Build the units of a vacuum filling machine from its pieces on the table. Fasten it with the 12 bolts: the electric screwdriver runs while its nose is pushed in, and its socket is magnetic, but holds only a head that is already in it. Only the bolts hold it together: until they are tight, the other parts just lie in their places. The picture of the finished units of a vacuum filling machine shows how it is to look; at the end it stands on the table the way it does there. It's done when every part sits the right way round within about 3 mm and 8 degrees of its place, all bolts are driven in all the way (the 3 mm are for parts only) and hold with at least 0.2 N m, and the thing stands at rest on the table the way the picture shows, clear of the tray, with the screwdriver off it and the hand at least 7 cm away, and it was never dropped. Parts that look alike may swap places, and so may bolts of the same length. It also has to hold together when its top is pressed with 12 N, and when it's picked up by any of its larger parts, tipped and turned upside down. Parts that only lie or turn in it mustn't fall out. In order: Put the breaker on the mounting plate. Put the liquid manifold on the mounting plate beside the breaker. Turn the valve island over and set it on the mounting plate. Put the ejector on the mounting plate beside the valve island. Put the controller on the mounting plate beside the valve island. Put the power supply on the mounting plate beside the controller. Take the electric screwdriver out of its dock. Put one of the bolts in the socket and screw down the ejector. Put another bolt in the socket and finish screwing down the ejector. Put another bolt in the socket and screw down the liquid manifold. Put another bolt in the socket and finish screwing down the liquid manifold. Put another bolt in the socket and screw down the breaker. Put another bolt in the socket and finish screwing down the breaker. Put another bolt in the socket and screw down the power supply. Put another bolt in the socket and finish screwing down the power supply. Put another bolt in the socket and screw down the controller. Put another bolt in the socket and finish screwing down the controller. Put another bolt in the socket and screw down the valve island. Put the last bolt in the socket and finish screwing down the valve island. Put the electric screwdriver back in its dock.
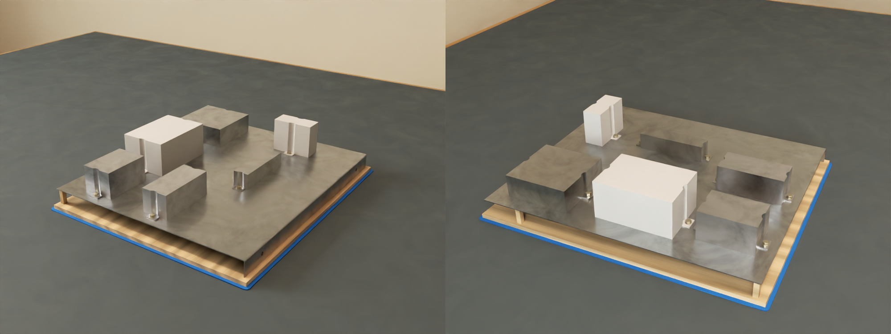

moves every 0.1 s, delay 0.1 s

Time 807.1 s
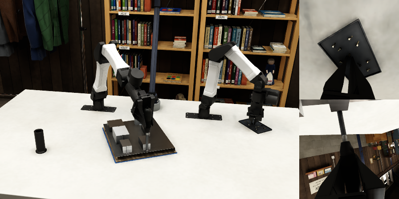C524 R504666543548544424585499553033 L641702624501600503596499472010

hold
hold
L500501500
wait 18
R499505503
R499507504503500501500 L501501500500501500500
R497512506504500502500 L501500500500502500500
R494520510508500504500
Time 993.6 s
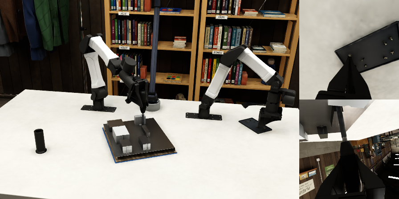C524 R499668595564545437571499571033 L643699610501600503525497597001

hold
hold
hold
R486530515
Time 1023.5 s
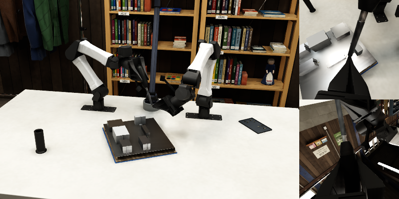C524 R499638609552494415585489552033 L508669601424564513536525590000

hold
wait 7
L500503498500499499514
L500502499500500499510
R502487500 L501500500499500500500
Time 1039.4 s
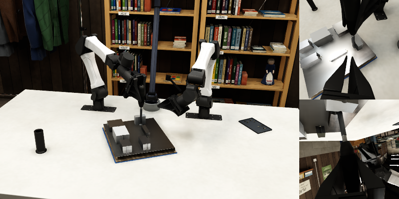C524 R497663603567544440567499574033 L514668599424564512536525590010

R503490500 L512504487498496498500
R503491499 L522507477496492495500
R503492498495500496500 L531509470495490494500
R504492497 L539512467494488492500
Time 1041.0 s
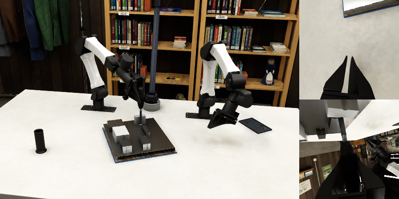C524 R496665604567544440568498574033 L577683573461587470498532595010

L554509513503490491500
L552510516504490491500
L551510520505490492500
L550509523505490492500
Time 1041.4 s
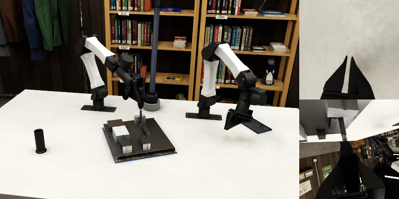C524 R496666604567544440568498574033 L597687578476592470488528595010

L550507526505490493500
L548506531506491493500
L546505535507491494500
L543505538508491495500
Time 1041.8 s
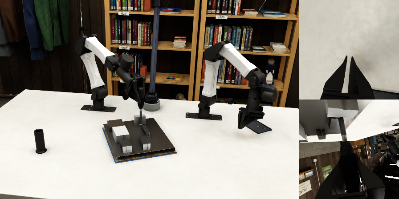C524 R496666604567544440568498574033 L615689588489596474478523595010

L541505540508491495500
L538505544508491496500
L534505548508491497500
L529505550508491498500
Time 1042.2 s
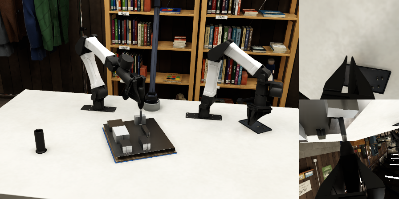C524 R496666604567544440568498574033 L631691604497599483468515594010

L525505551509491498500
L520504552509491499500
L517504553508491500500
L513507551508492500500
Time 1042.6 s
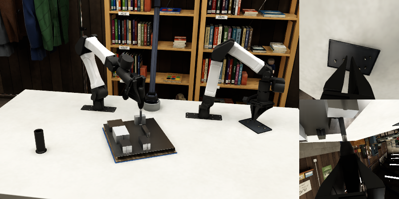C524 R496666604567544440568498574033 L639693623500600494457505590010

L509510544507493500500
L504512528
L501513513502498501500
L500511504
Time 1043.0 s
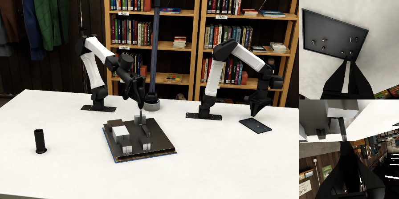C524 R496666604567544440568498574033 L642696637500600501450499587010

L500507501
hold
hold
hold
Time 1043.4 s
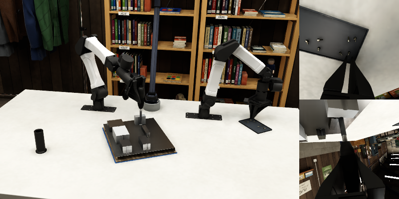C524 R496666604567544440568498574033 L642699638500600502450498587010

hold
hold
hold
hold
hold
hold
hold
hold
hold
hold
hold
hold
hold
hold
hold
hold
hold
hold
hold
hold
hold
hold
hold
hold
hold
hold
L501501500
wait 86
L501502500500503499500
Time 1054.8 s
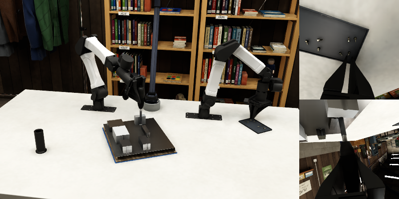C524 R496666604567544440568498574033 L642699638500600502450498587010

L502504500500505499500
L501506500500505499500
L501507499501504499500
L500506499
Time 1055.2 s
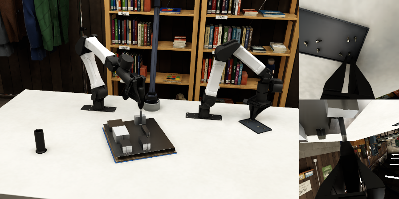C524 R496666604567544440568498574033 L643701638501600502455499589010

L500505500500501500500
L500504501
L501504500
hold
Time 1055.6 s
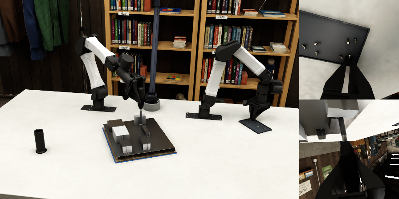C524 R496666604567544440568498574033 L643702638501600502455498589010

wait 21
R498506503502500502500 L501501500500499499500
R498509504503500503500 L501500501
R494517507505500505500
R490525511508500508500 L500500500500499500490
R487529513509500509500
R486532514511500510500
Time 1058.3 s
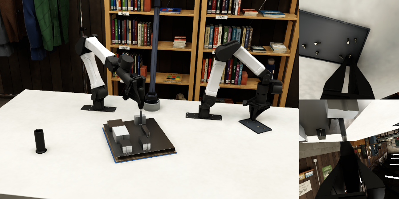C524 R496666604567544440567499574033 L642702638501600503454498589002

R486532515
R486531516
L501499500
L500497500
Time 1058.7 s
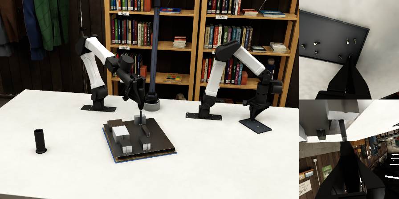C524 R496667604567544440567499574033 L642702638501600503454498589001

R486530516511500511500 L500494499
L500492499
L500492499
L500493500
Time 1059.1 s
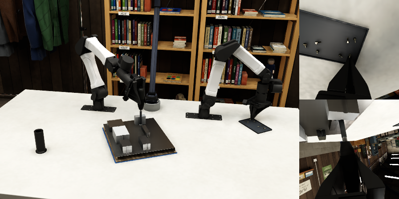C524 R496667604566544440567499574033 L642700638501600503454498589001

hold
hold
hold
hold
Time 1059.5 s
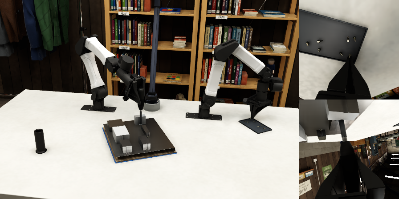C524 R496667604567544440567499574033 L642698638501600503454498589001

R486530515
hold
hold
R485530516
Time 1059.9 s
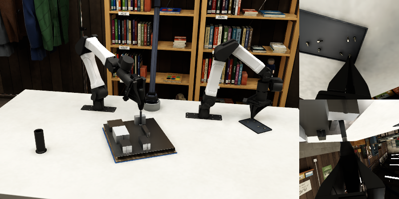C524 R497668604566545440567499574033 L642698638501600503454498589001

hold
hold
R485530515
hold
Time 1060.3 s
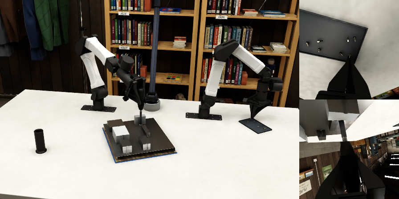C524 R496668604566544440567499574033 L642698638501600503454498589001

hold
hold
hold
hold
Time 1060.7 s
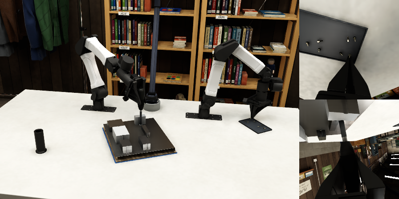C524 R496668604566544440567499574033 L642698638501600503454498589001

hold
hold
hold
R486531516
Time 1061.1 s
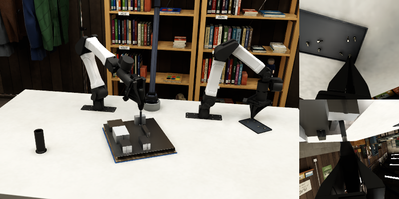C524 R496668604566544440568499574033 L642698638501600503454498589001

hold
hold
hold
hold
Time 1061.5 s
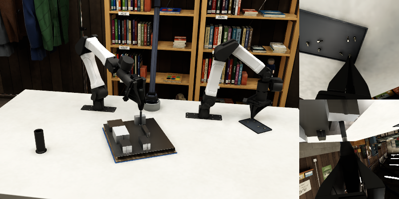C524 R497668604567545440567499574033 L642698638501600503454498589001

R485530515
hold
hold
hold
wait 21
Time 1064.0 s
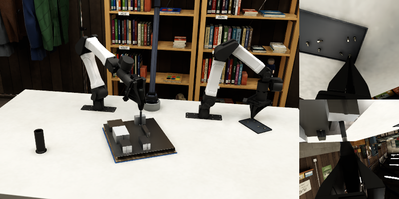C524 R496668604566545440567499574033 L642698638501600503454498589001

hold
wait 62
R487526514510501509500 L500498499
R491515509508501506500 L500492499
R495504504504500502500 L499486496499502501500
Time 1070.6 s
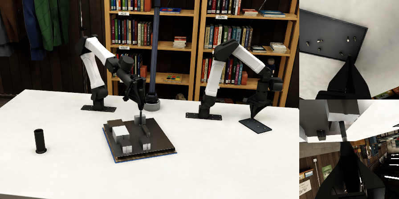C524 R496667604566544440568499573033 L642697638501600503454498589001

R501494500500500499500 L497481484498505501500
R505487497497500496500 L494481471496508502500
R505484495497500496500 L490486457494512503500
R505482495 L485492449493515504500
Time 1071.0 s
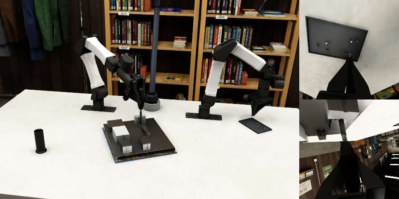C524 R497666604567543439568498573033 L641692630500600499461501592002

R505481496 L479497445493516505500
R504481497 L474498446493516505500
R504482496 L469498449493515506500
R504480494 L465497452494515506500
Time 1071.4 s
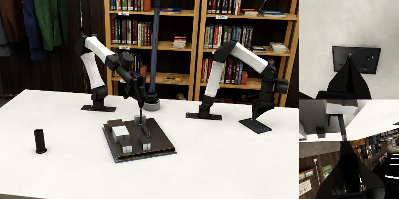C524 R497663604567544440568498574033 L634690610493599490480508598001

R505474494 L461497453494515507500
R504467495495499496500 L459496457495515507500
R500460503492497494500 L456496461496516508500
R494458512489494492500 L453495464496516508500
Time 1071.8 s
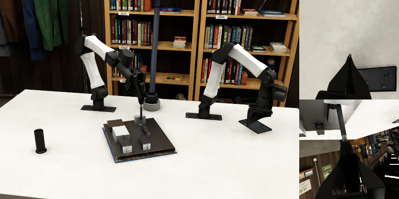C524 R497657603567543440567498574033 L620689593482597485499515599001

R489462521485492489500 L450495468496515508500
R488468525482490488500 L449495472497515508500
R490473525481490489500 L447494475498515509500
R495474521480489489500 L445494478499515509500
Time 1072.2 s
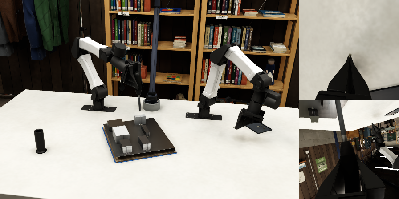C524 R492647612577527442559503581033 L602687581469594486517520596001

R502472514480489489500 L443494483499515509500
R508470510480488490500 L442494488500515509500
R514467505480488491500 L441493493500515509500
R518468502481489492500 L440492497501515509500
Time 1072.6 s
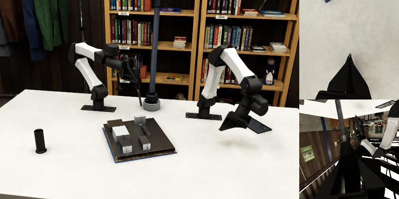C524 R492642618587509451548514587033 L581685574456590491533525591001

R518474497483491493500 L440492502502515508500
R514481494487494494500 L441493506502515508500
R509486495 L441493509503515508500
R505488496 L442492512504515508500
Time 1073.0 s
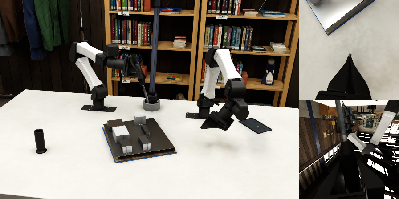C524 R498638617592499460539524589033 L559682575446584502548528583001

R502488497494500496500 L443491516504514508500
L445490520504514508500
L446490523505515508500
L448491526506515507500
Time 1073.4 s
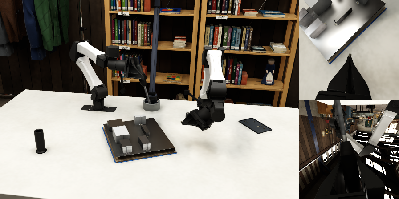C524 R498638617592499460539525589033 L537679580440578517560530574001

L450490530506515507500
L452490534506515506500
L456491537506514506500
L460492538506513505500
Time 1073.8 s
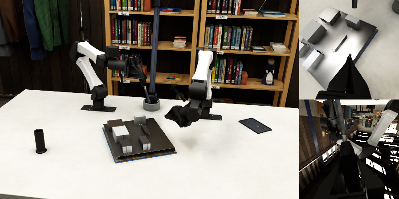C524 R498638617592499460539524589033 L519676591438571534571531563001

L468494533506511504500
L476496526505509503500
L485497517503506502500
L491497510
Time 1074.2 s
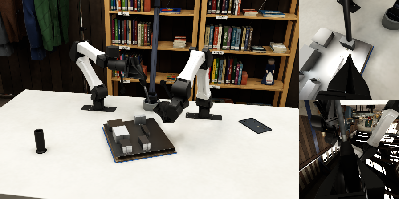C524 R498638617592499460539524589033 L508673603440565547577531555001

L495496505501501500500
L497495503
L498495501
L499496501
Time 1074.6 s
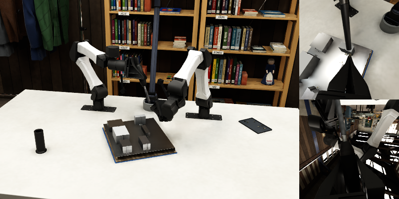C524 R498638617592499460539524589033 L506672605441564549578531554001

hold
hold
hold
hold
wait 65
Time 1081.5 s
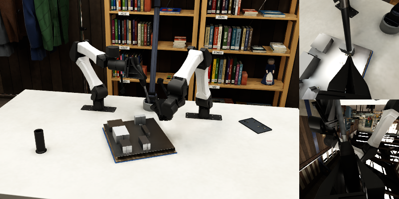C524 R498638617592499460539524589033 L506672605441564549578531554001

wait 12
L499498501
L499497502501500500500
L499496502502499500500
L499496503502499500500
L499496503
L500497502502500500500
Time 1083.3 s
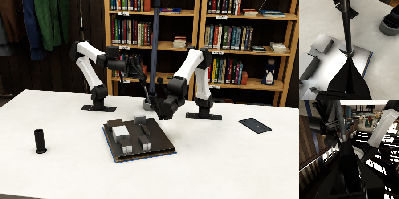C524 R498638617592499460539524589033 L505670606441563550578530555001

L500497502
L499497502
L499497501
R501486499 L499496501
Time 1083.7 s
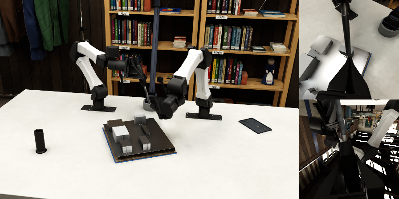C524 R498638617592499460539524589033 L505670606441563550578529555001

R501488499495500497500 L499496501501499501500
R501489498 L498496501
R501490498496500498500 L497496501502499501500
R501491498497500498500 L497496501
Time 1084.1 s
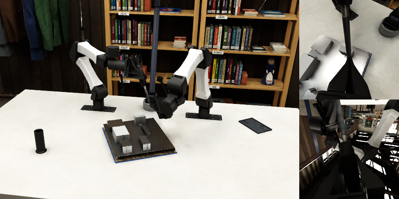C524 R498638617592499460539525589033 L505669606440563550578529556001

L496495501502500502500
R500492498 L496495501
L496495500503500502500
R501493499497500498500 L496495500504498501500
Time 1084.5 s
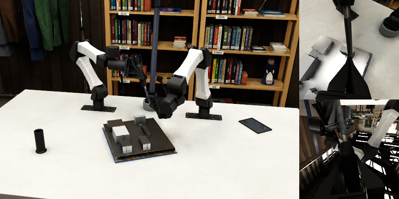C524 R498638617592499460539525589033 L504669606441563550578530555001

R501494499 L497495500508495497500
R500494499498500499500 L498495501511492494500
R500494499 L499493502513491493500
L499493503513491493500
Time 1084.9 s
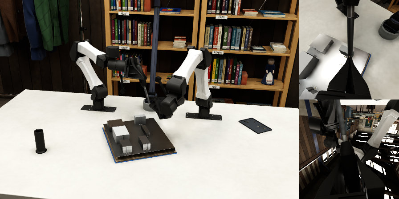C524 R498639616592500460539525589033 L505669606442563551576520562001

R501495499 L499492504512492493500
R501495499499501498500 L499492504510493495500
R501495500501505497500 L499492503507493500500
R500496499502509495500 L498491503504493504500
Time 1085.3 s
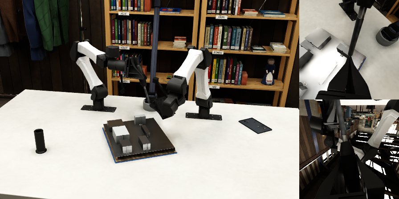C524 R498638617592499460539524589033 L505669606444564553572505570001

R499496499503511494500 L497492503502492506500
R499497499503512494500 L497492502501492506500
R499497499504512494500 L497492501500493507500
R499497499504511494500 L497492501500493507500
